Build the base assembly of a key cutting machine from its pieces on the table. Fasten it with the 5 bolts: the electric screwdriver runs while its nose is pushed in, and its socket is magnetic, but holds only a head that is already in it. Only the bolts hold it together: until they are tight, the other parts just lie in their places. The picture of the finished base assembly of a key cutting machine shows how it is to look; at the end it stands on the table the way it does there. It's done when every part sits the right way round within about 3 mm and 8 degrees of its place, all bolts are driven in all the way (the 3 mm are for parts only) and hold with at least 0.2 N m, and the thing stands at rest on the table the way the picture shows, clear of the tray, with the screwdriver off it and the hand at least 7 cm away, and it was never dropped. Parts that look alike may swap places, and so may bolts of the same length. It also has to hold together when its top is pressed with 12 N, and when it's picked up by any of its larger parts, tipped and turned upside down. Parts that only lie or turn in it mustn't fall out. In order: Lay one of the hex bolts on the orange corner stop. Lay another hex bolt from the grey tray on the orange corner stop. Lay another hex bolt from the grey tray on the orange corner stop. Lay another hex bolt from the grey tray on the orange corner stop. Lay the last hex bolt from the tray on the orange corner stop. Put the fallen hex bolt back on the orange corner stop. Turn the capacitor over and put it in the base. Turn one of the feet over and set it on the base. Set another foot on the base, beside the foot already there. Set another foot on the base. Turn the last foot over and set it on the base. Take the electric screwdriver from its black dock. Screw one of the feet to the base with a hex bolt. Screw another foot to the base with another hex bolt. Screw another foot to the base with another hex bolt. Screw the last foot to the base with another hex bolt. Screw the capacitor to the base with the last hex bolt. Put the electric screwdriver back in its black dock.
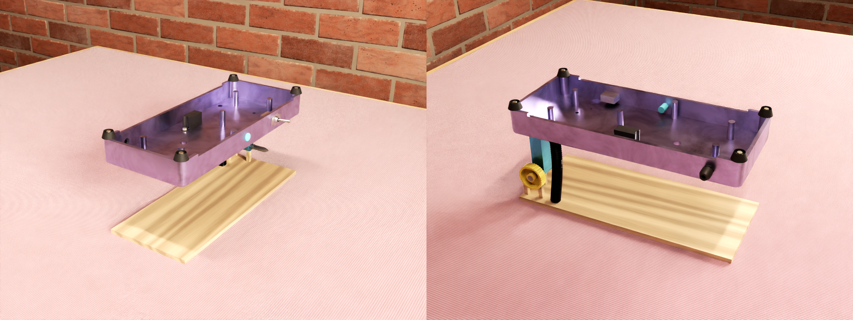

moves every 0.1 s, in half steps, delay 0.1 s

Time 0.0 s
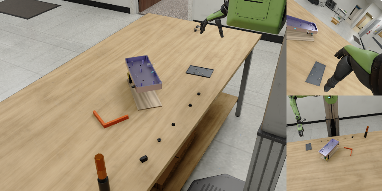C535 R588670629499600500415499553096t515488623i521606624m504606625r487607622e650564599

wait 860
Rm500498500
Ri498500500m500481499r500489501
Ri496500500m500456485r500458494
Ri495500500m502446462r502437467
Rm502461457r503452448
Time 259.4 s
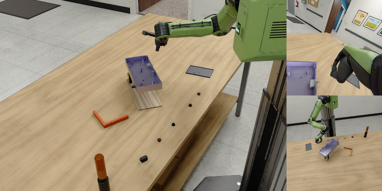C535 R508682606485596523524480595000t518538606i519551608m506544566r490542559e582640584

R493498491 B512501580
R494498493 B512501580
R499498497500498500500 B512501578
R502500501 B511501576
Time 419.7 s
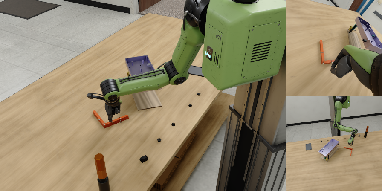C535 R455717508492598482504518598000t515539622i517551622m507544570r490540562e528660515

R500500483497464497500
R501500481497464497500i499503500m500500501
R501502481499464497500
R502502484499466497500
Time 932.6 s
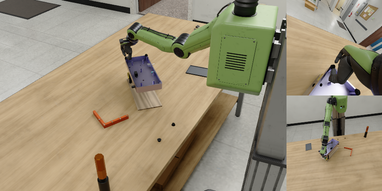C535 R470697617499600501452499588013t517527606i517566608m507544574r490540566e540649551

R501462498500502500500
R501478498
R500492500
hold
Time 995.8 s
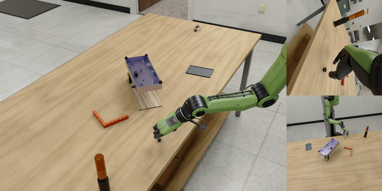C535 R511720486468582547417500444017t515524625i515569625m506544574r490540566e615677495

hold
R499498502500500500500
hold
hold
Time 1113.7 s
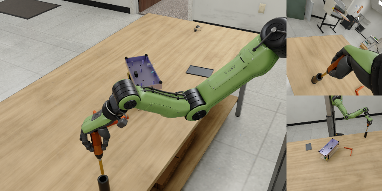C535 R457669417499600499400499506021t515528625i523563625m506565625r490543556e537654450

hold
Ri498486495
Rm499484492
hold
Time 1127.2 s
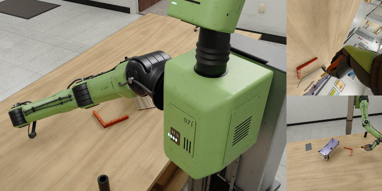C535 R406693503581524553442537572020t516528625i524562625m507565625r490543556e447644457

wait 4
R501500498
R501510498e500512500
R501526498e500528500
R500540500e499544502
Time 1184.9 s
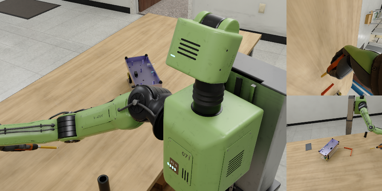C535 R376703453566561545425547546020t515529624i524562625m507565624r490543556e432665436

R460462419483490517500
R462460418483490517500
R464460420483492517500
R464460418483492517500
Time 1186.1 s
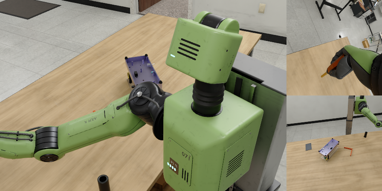C535 R351679399527594523404525511020t515529624i524562625m507565624r490543556e423656409

R476450421483492517500
R480446422483492517500
R484446423485492518500
R487448431486492516500
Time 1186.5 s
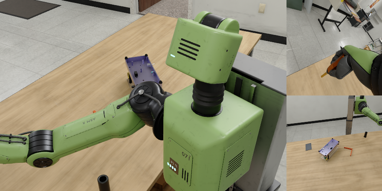C535 R346668381514598511401514503020t515529624i524562625m507565624r490543556e422652400

R493450440487494512500
R496456447489494511500
R500464453490496509500
R499468461493496508500
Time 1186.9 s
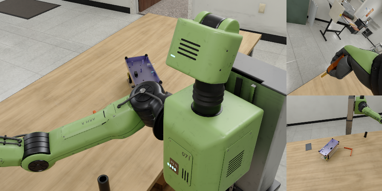C535 R343659367503600502400503496020t515529624i524562625m507565624r490543556e421648393

R500474472493498506500
R501486485
R501494496499500502500
hold
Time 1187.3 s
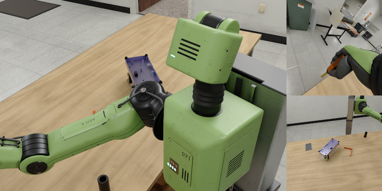C535 R343654361499600497400499495020t515529624i524562625m507565624r490543556e421646390

hold
hold
hold
Rt503529489
hold
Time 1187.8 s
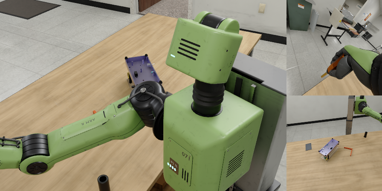C535 R343654361499600497400499494020t515529624i524562625m507565624r490543556e422646390

B499500500
B494500500
B485500500
B475500500
B466500499
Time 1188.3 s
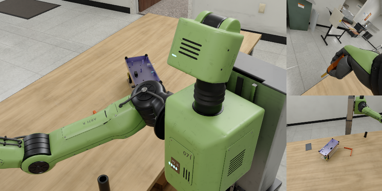C535 R345654362499600497400499494020t516529624i524562625m507565624r490543556e424646392

B458500499
B451500500
B445500500
B440500499
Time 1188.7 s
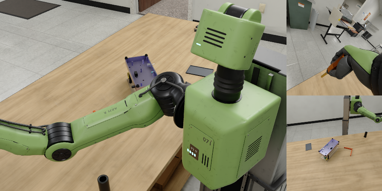C535 R359654374499600497400499494020t516529624i524562625m507565624r490543556e438646403

R503494503 B435500499
B433500499
B432500499
B431500499
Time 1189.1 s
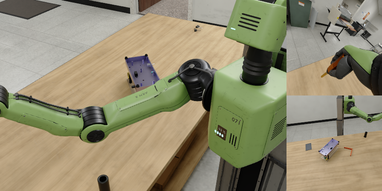C535 R381654392499600497400499495020t516529624i524562625m507565624r490543556e459646421

R501498498 B433500500
B437500500
B441500500
B446500499
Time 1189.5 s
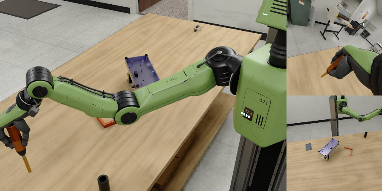C535 R404654411499600497400498495020t516529624i524562625m507565624r490543556e482646440

R500500500 B452500499
B460500500
R499498497 B468500500
B477500500
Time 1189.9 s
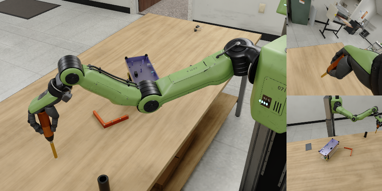C535 R419654424498600497400498495020t516529624i524562625m507565624r490543556e499646453

R499500497 B487500500
B496500499
R497500503 B502500494
R496500516503504499500 B505500486
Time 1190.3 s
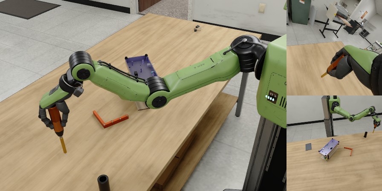C535 R426653429498600497400498495020t516529624i524562625m507565624r490543556e504646458

R496498535503508499500 B507500477
R495496547502510501500 B509500468
R496494550504510501500 B511500459
R497496548504508500500 B514499452
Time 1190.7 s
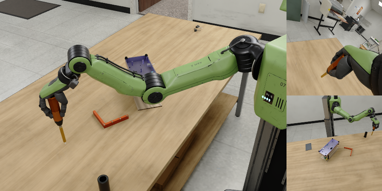C535 R421654447498600499400499506020t516529624i524562625m507565624r490543556e502646467

R498496544504508500500 B516499445
R502496541503508499500 B518499440
R506496536503508499500 B519499435
R507496533502508501500 B521499430
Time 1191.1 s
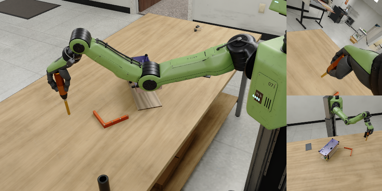C535 R418653486499600501404499528020t516529624i524562625m507565624r490543556e500646488

R507496528503506499500 B522498425
R508496529503506499500 B523498421
R509496522 B523498422
R507496511500504500500 B523498421
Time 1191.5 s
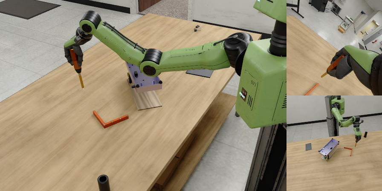C535 R425653533500600503416499554020t516529624i524562625m507565624r490543556e504646514

R504496506 B524498420
B524498421
B523498422
R500498496 B522498425
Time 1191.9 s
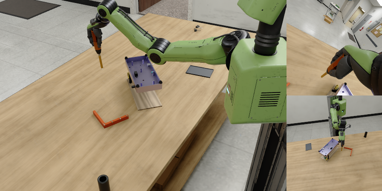C535 R442653575501600503433499574020t516529624i524562625m507565624r490543556e514646536

R497498490502498501500 B521498429
R489498483502496501500 B519498434
R484498481500494500500 B517498439
R480498480499494502500 B516499447
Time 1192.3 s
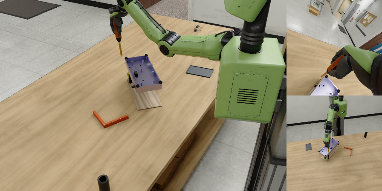C535 R464653606501600503449498586020t516529624i524562625m507565624r490543556e526646553

R477498476499494502500 B514499453
R471498474499494502500 B512499459
R472498477499494502500 B510499466
R469498475499492502500 B507499475
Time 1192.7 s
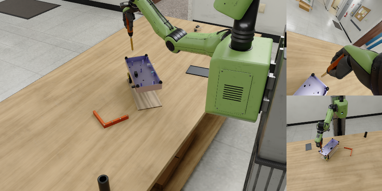C535 R477653621500600502458498591020t516529624i524562625m507565624r490543556e534646560

R463498473499490502500 B504499484
R460498470499490502500 B502499492
R462498471499492502500
R468498477499494502500
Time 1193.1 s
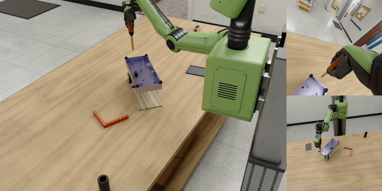C535 R476654622498600501457499590020t516529624i524562625m507565624r490543556e533646561

R481498487499496502500
R492496493
R497496497500498500500
R497496497
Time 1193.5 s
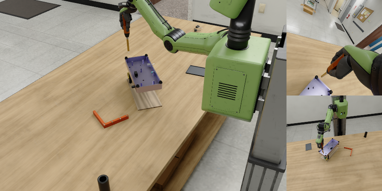C535 R472654618497600500454499589020t516529624i524562625m507565624r490543556e531646559

hold
hold
hold
B500500500
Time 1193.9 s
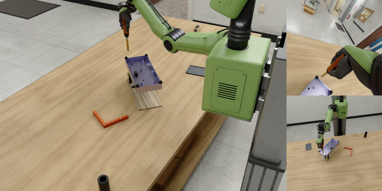C535 R471654618497600500453499588020t516529624i524562625m507565624r490543556e531646559

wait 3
R497498497
R488498493500496500500
R482496491500494500500
R488496493
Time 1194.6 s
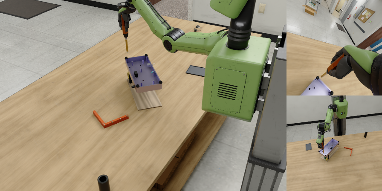C535 R470654618497600500451499587020t516529624i524562625m507565624r490543556e530645559

hold
hold
hold
hold
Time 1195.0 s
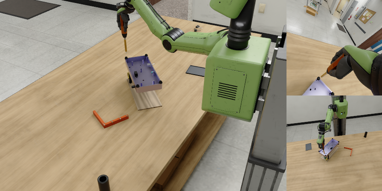C535 R469654617497600499451499587020t516529624i524562625m507565624r490543556e529645558

hold
hold
hold
hold
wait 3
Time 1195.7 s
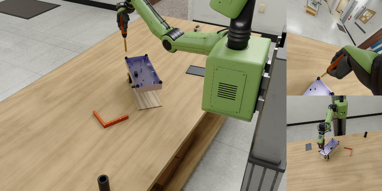C535 R469654617497600499450499587020t516529624i524562625m507565624r490543556e529645558

hold
hold
hold
hold
Rt503529489
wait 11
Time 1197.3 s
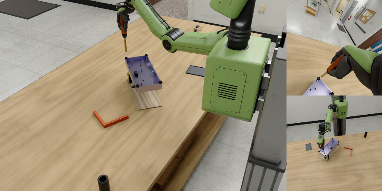C535 R469654617497600499451499587019t516529624i524562625m507565624r490543556e529645558

hold
hold
hold
hold
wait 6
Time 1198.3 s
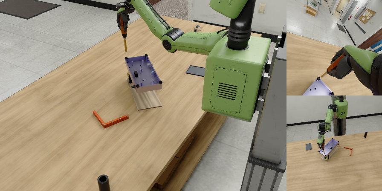C535 R469654617497600499450499587019t516529624i524562625m507565624r490543556e529645558

hold
hold
hold
hold
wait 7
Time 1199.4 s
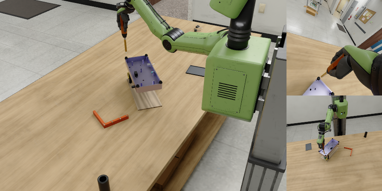C535 R469654617497600499450499587019t516529624i524562625m507565624r490543556e529645558

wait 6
R501498498t503527490
R500508496t503525491i498488496m499487494
R499520491t502524492i498489497
R498522493500502500500t502523492m499488495
R500516496t501522492i498490496
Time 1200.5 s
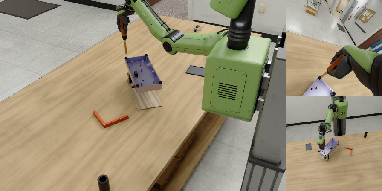C535 R468657616497600499451499587020t516529624i524562625m506565624r490543556e530647558

R501508498t501521493i498490496m500489495
hold
Rt501520494m500489496
Ri498491497
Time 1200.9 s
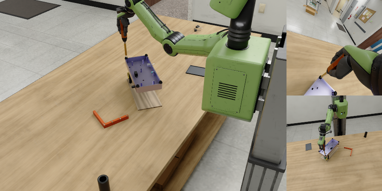C535 R468659616497600499451499587020t516528624i524562625m506565624r490543556e530649557

hold
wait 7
Rm500490495
hold
hold
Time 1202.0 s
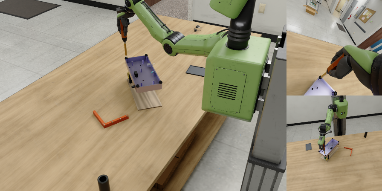C535 R468659616497600499451499587020t516528624i524562625m506565624r490543556e530649557

Rm499490496
hold
hold
hold
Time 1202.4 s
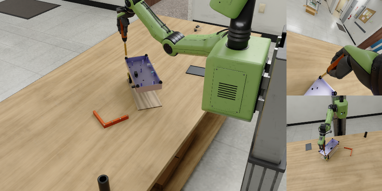C535 R468659616497600499451499587020t516528624i524562625m506565624r490543556e530649557

Rt500520494
hold
hold
hold
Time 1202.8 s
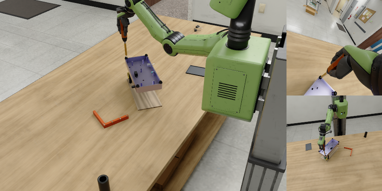C535 R468659616497600499451499587020t515528624i524562625m506565624r490543556e530649557

hold
hold
hold
hold
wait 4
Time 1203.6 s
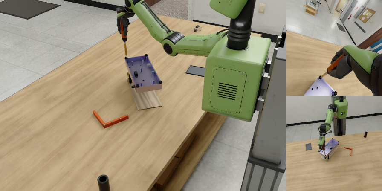C535 R468659616497600499451499587020t515528624i524562625m506565624r490543556e530649557

Rt502520493
hold
hold
Rt501520494
hold
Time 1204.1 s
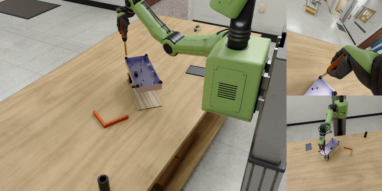C535 R468659616497600499451499587020t515529624i524562625m506565624r490543556e530649557

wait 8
Ri498491497
hold
hold
hold
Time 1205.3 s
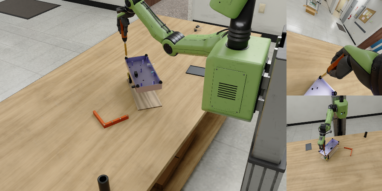C535 R468659616497600499451499587020t515528624i524562625m506565624r490543556e530649557

hold
hold
hold
hold
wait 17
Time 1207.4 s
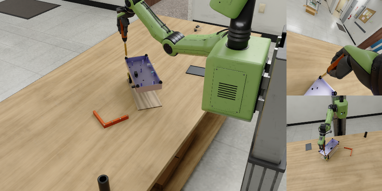C535 R468659616497600499451499587020t515528624i524562625m506565624r490543556e530649557

hold
hold
hold
hold
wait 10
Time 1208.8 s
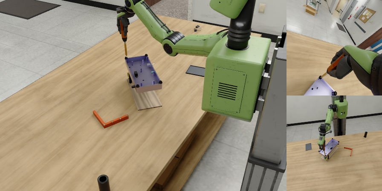C535 R468659616497600499451499587020t515528624i524562625m506565624r490543556e530649557

Rt500520493
hold
hold
Rt501520494
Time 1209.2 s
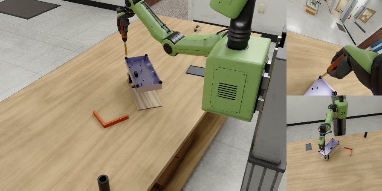C535 R468659616497600499451499587020t514528624i524562625m506565624r490543556e530649557

hold
hold
hold
hold
hold
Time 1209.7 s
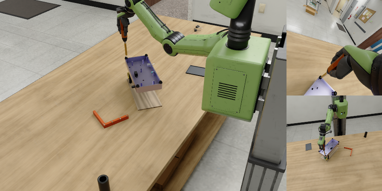C535 R468659616497600499451499587020t514528624i524562625m506565624r490543556e530649557

Rt502520493
hold
hold
Rt502520494
hold
